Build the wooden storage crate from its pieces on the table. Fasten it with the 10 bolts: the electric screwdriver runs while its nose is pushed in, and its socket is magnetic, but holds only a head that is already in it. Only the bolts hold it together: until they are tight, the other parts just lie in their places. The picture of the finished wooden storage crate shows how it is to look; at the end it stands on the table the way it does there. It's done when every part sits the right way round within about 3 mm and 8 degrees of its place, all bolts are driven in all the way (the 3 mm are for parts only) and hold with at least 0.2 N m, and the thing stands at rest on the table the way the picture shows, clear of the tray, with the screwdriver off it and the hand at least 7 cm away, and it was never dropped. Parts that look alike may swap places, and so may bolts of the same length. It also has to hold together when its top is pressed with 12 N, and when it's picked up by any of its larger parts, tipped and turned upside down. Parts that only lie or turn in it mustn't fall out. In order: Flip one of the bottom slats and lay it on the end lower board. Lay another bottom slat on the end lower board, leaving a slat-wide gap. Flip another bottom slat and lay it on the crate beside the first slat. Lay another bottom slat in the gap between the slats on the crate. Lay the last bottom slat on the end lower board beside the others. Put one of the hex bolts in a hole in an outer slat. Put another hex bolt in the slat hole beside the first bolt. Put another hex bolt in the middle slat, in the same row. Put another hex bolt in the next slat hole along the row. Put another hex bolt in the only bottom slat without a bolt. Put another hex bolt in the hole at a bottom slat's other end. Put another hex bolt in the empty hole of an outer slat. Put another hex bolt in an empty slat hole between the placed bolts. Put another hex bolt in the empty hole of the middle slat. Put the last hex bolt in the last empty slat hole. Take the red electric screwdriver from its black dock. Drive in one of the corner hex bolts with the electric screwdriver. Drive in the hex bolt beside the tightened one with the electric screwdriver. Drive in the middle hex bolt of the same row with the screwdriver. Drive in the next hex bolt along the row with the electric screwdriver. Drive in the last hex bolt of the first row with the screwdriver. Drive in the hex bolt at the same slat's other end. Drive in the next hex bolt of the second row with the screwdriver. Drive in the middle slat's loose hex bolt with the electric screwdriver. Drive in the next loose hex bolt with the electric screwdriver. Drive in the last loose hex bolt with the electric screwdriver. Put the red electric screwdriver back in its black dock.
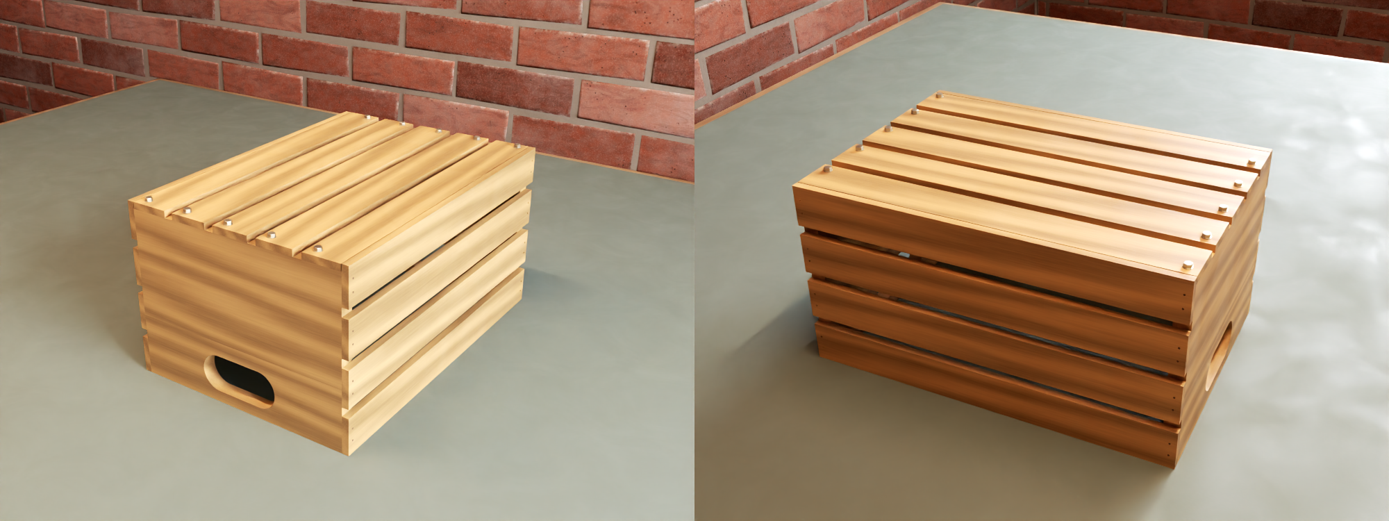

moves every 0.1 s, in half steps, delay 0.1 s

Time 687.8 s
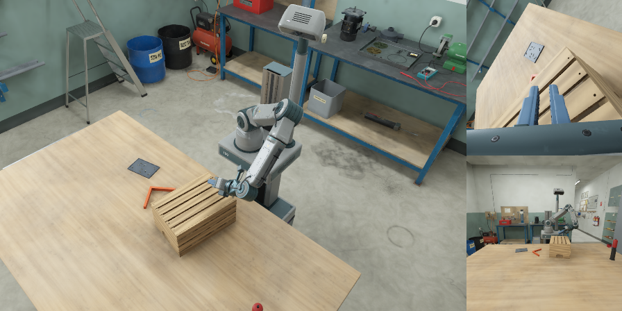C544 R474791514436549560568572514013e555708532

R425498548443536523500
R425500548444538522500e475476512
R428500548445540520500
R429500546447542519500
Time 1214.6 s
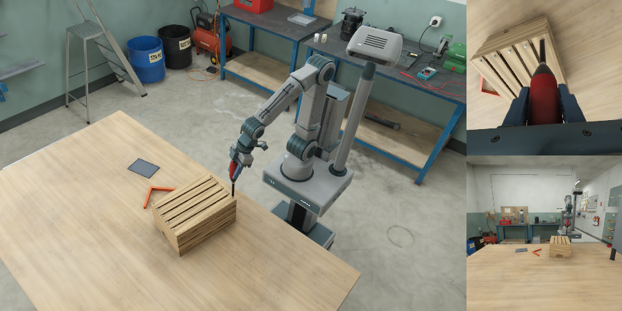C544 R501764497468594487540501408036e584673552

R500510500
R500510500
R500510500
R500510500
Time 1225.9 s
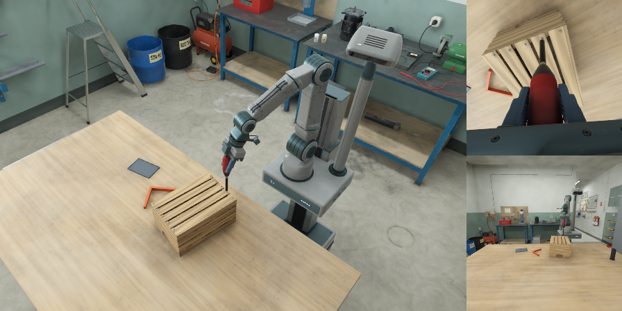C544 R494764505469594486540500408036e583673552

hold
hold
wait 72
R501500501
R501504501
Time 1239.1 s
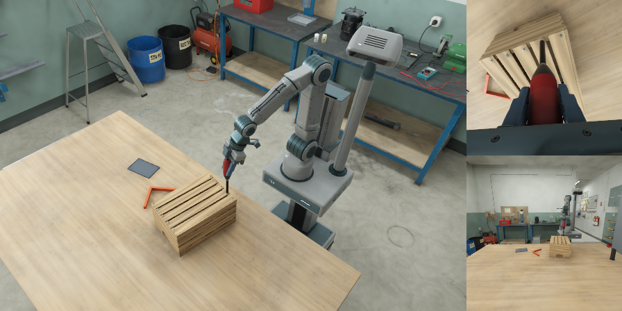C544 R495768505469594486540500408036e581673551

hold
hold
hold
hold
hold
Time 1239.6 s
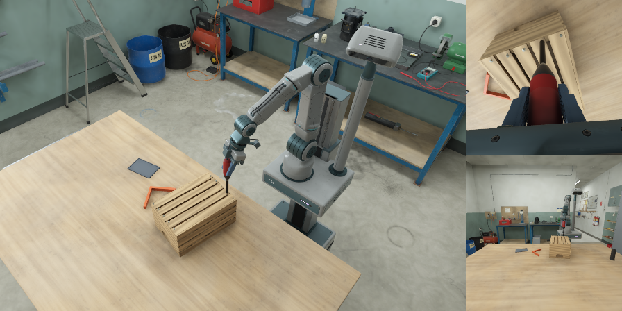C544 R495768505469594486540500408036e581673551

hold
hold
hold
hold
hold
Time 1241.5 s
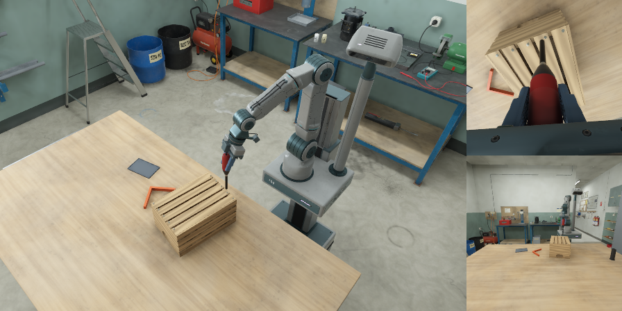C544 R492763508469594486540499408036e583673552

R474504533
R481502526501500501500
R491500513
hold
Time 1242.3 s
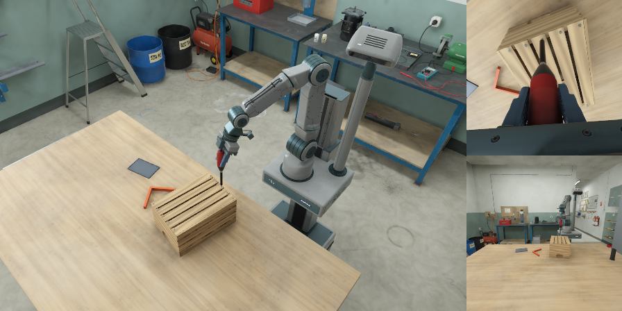C544 R488764513469594487540500408036e581673552

hold
hold
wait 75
R500502500
R500506500
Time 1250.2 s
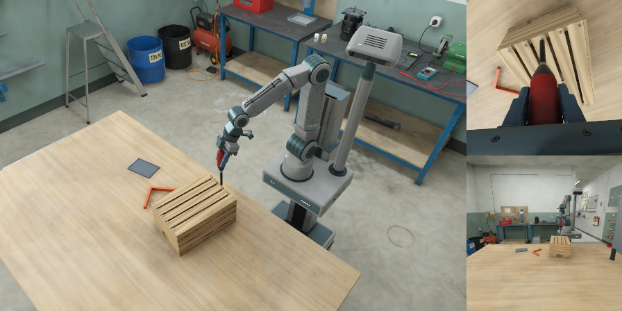C544 R488764513469594487540500408036e581673551

R500510500
R501510501
R501510501
R503508500
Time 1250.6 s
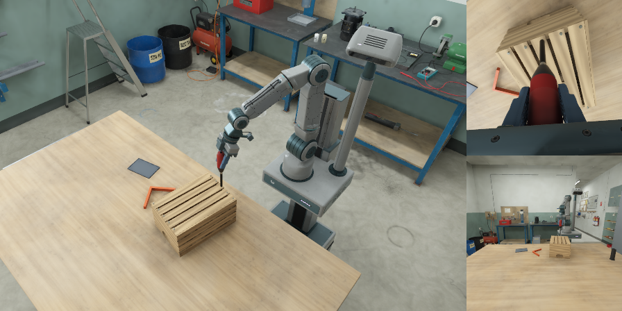C544 R488766513469594486540500408036e580673551

R501508499
R501512499
R500512500
hold
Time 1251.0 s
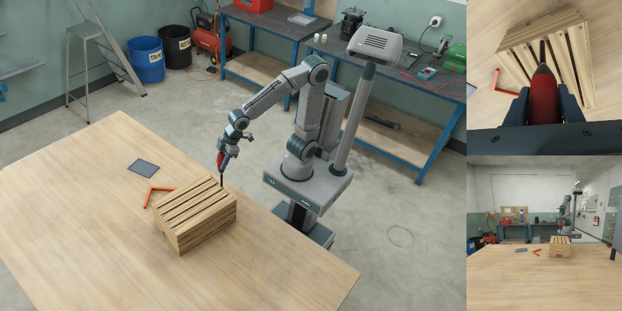C544 R488767513468594486540500408036e580673551

hold
R499508501
hold
hold
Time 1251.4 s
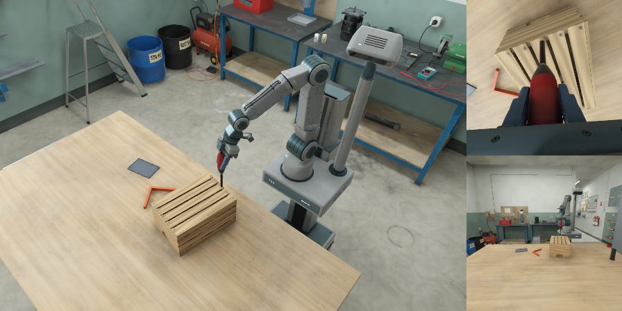C544 R488767513469594486540500408036e580673550

hold
hold
hold
hold
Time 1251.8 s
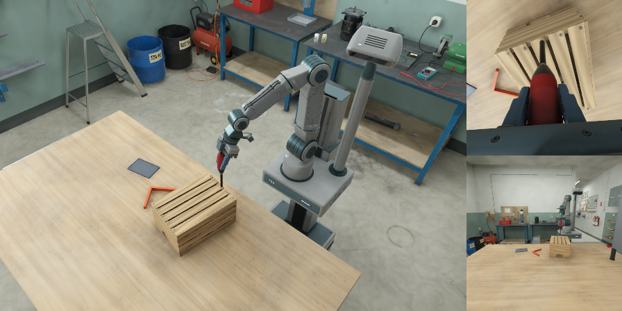C544 R488767513469594486540500408036e580673550

R501508501
hold
hold
R500508500501500499500
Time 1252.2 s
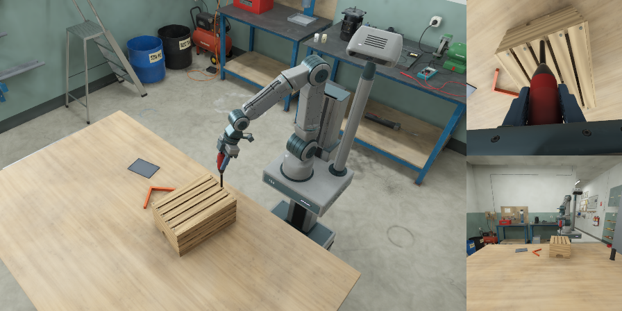C544 R488768513468594486540500408036e580673551

hold
hold
hold
R501510501
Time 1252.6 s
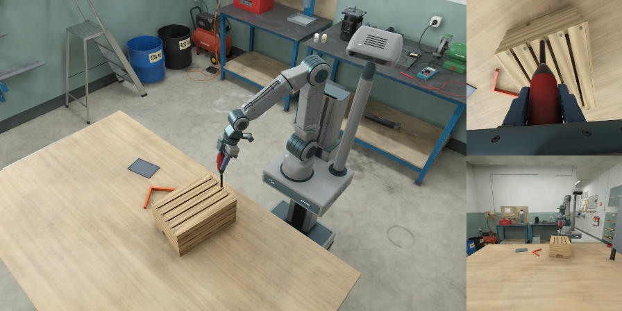C544 R488768513469594486540500408036e580673550

hold
hold
R500508500
hold
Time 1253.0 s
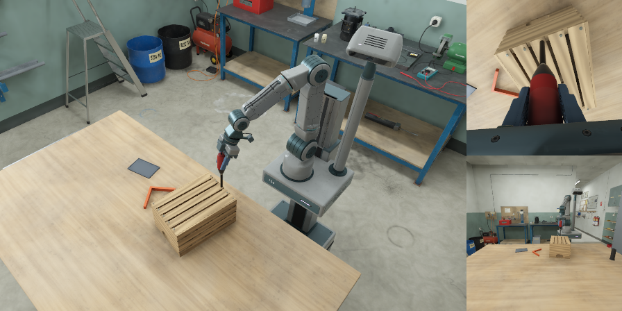C544 R488768513468594486540500408036e580673550

hold
hold
hold
hold
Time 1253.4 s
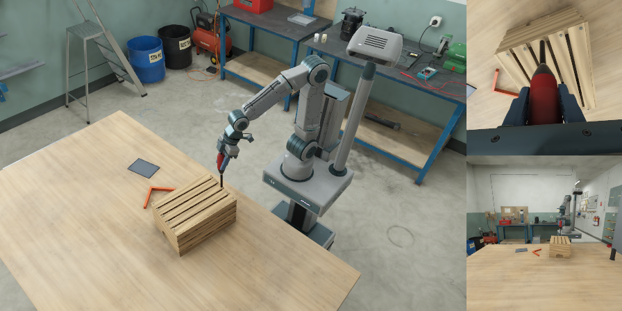C544 R488768513469594486540500408036e579673550

hold
hold
R501508501
R500510500
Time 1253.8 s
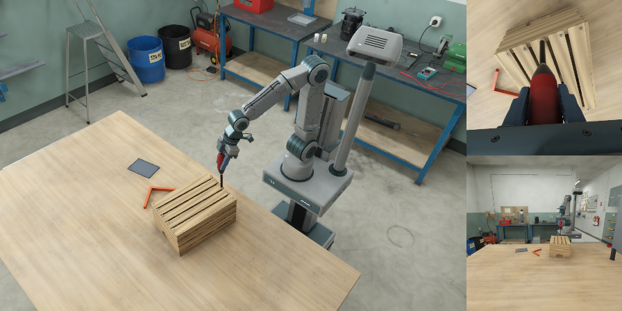C544 R488768513468594486540500408036e579673550

hold
hold
hold
hold
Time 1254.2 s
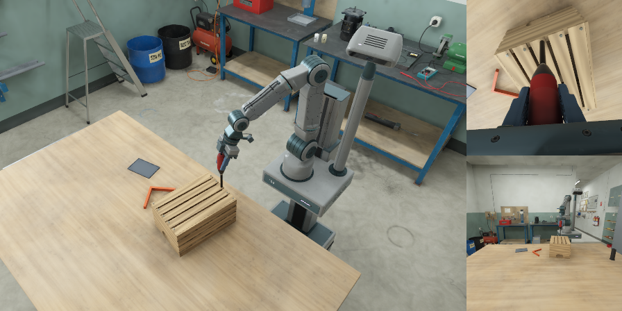C544 R488768513469594486540500408036e579673550

hold
R499508501
hold
hold
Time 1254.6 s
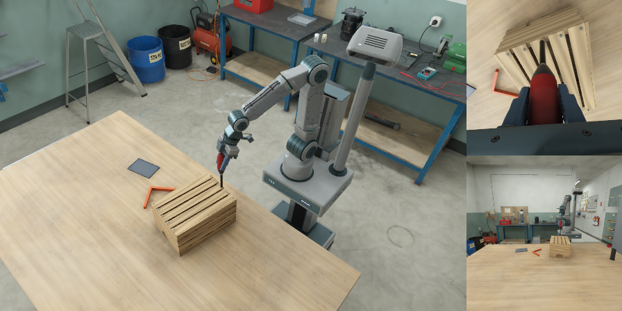C544 R488768513469594486540500408036e579673550

hold
R500508500
hold
hold
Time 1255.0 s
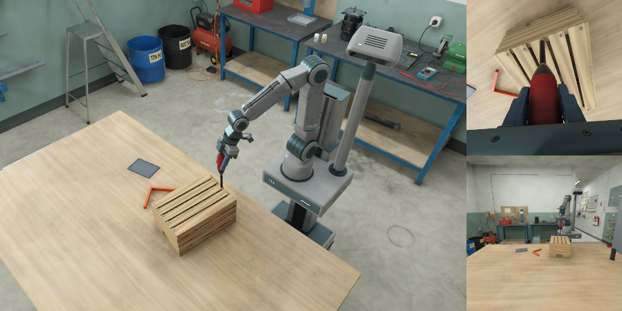C544 R488768513469594486540500408036e579673550

hold
hold
hold
hold
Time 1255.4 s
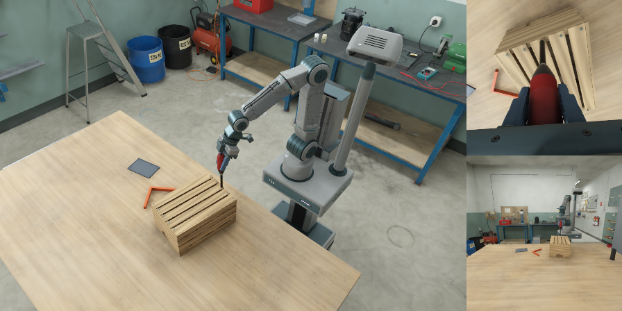C544 R488768513469594486540500408036e579673550

hold
hold
hold
hold
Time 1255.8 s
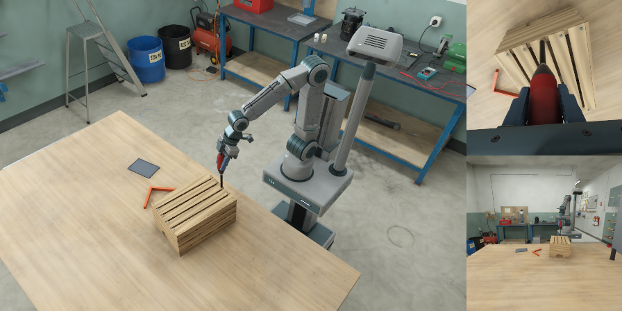C544 R488768513469594486540500408036e579673550

hold
hold
hold
hold
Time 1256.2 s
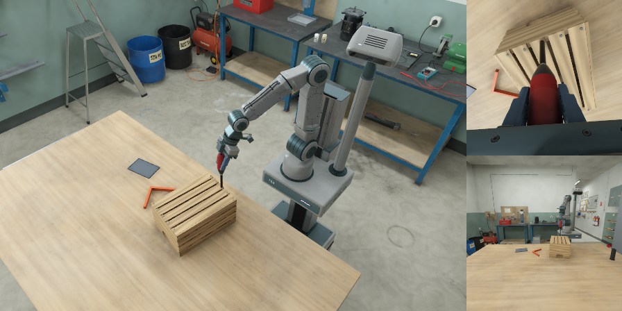C544 R488768513469594486540500408036e579673550

hold
hold
hold
hold
hold
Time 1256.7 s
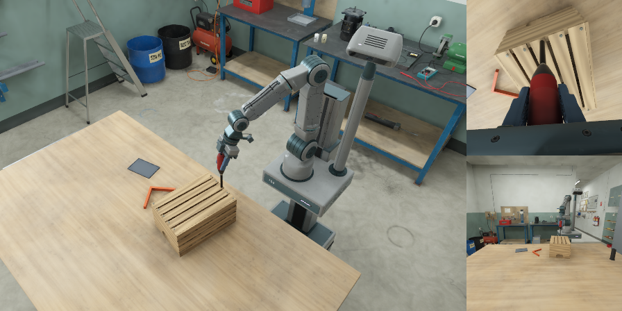C544 R488768513469594486540500408036e579673550

hold
hold
hold
hold
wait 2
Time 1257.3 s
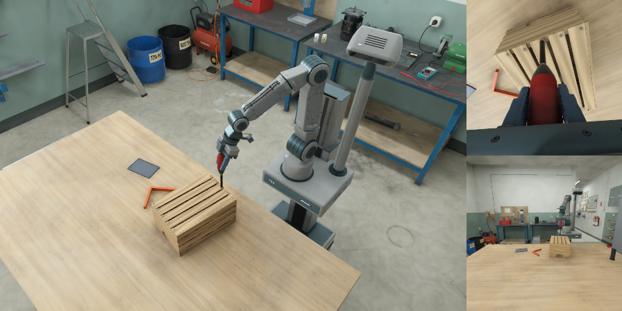C544 R488768513469594486540500408036e579673550

hold
R500496500
R497472500
R494460503
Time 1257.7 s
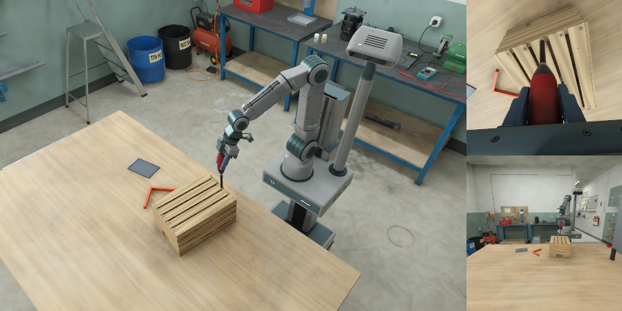C544 R488767513469594486540500408036e580673551

R491466513
R485488525
R476504535
R473506535
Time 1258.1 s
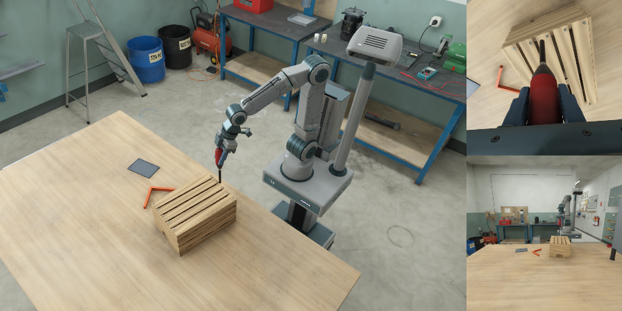C544 R485763517469594486540500408036e580673551

R478504529
R488502519
hold
R499498501
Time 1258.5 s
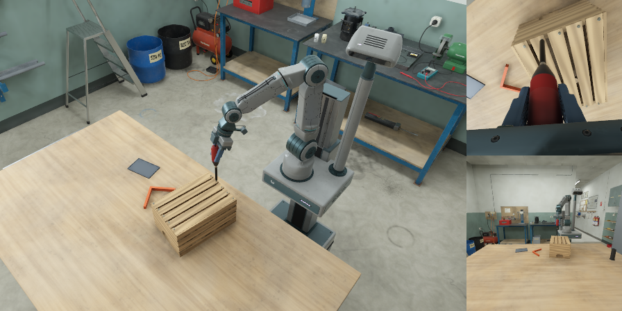C544 R482764521469594486540500408036e578673550

hold
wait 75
R501502499
R501506499
R501510499
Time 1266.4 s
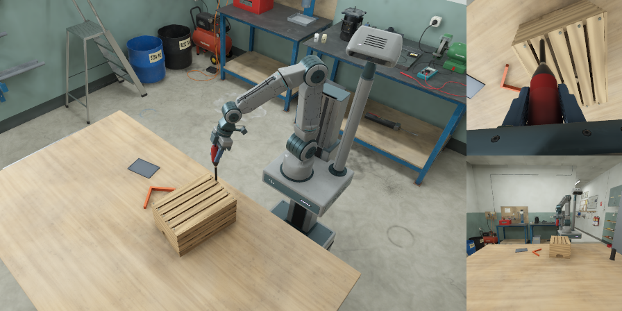C544 R482765521469594487540500408036e577673550

R501508499
R500508500
R500508500
R500510500
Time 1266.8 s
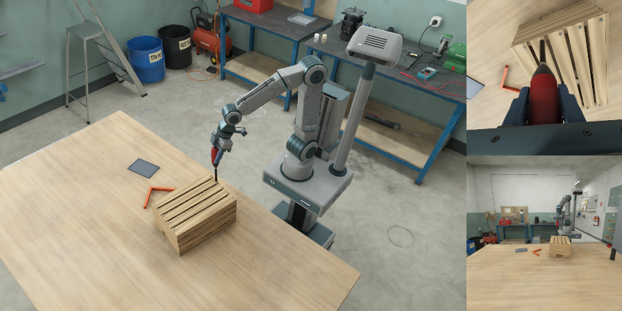C544 R482766521469594487540500408036e576673549

R501512501
hold
R501508501
hold
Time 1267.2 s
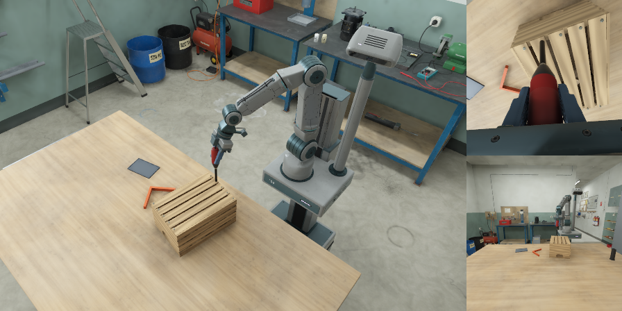C544 R482767521468594486540500408036e576673549

hold
R500508500
hold
hold
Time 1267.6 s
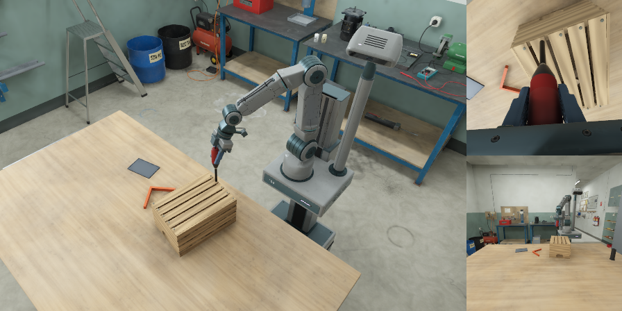C544 R482767521468594486540500408036e576673549

hold
R500508500500500500500
hold
hold
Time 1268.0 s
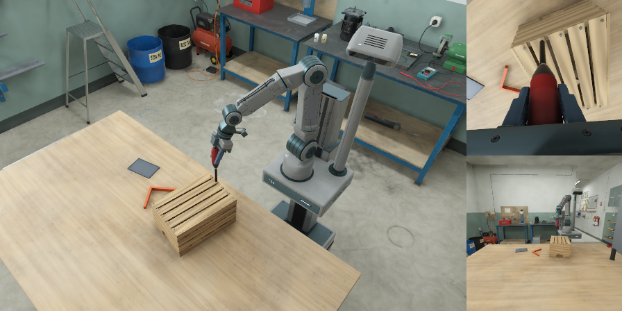C544 R482767521468594486540500408036e576673549

hold
hold
hold
R500508500
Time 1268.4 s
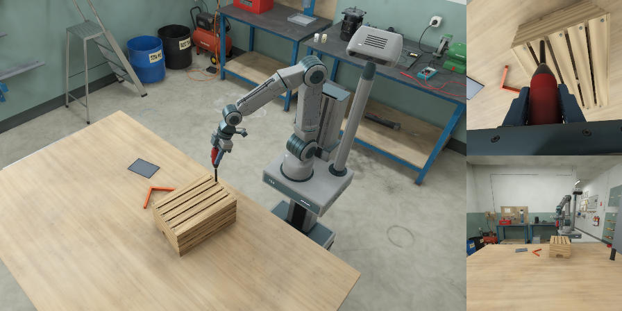C544 R482768521468594486540500408036e576673549

hold
hold
R500508500
hold
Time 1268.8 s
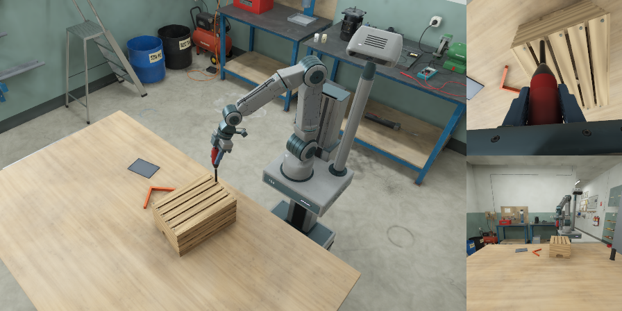C544 R482768521468594486540500408036e576673549

hold
R500508500
hold
hold
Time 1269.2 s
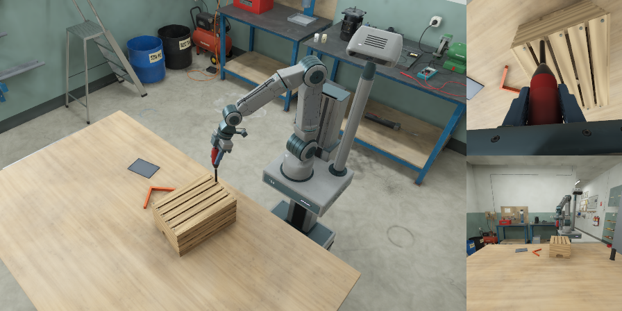C544 R482768521468594486540500408036e576673549

R500508500
hold
hold
R500508500
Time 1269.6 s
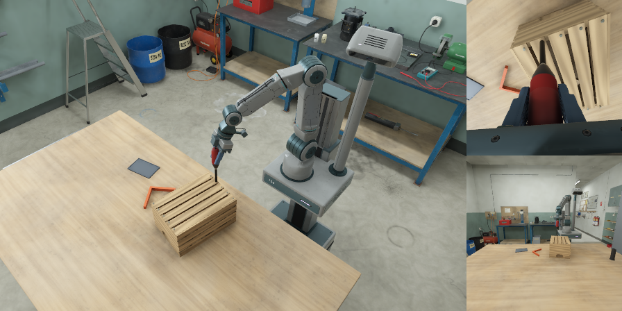C544 R482768521468594486540500408036e576673549

hold
hold
R500508500
hold
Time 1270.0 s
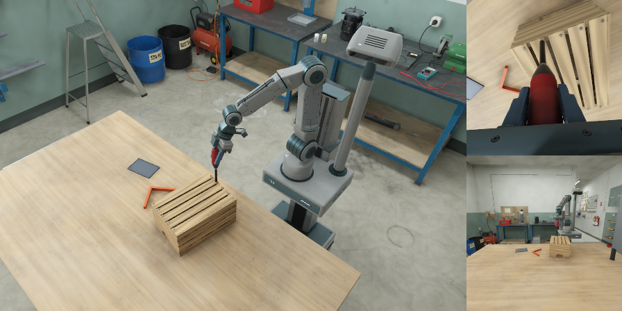C544 R482768521468594486540500408036e576673549

R499508499
hold
R500508500
hold
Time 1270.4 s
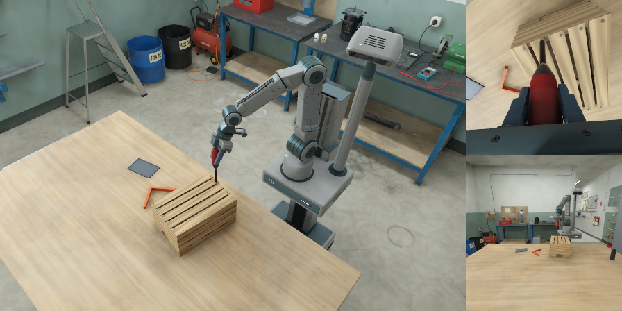C544 R482768521468594486540500408036e576673549

hold
hold
hold
R500508500
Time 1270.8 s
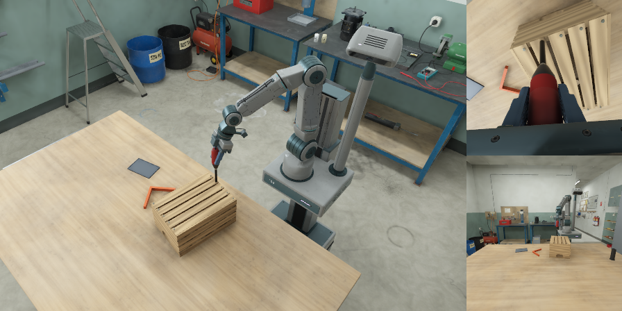C544 R482768521468594486540500408036e576673549

hold
hold
hold
hold
